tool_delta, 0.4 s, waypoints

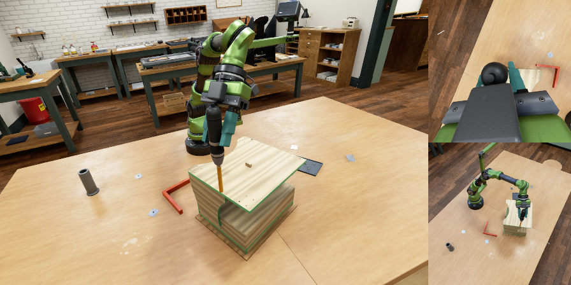R -16 239 426, -29 85 -45, -82 3 57, 36. Camera 1350, -4 50 86, 100 9 0

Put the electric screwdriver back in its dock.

R505502495500500500490
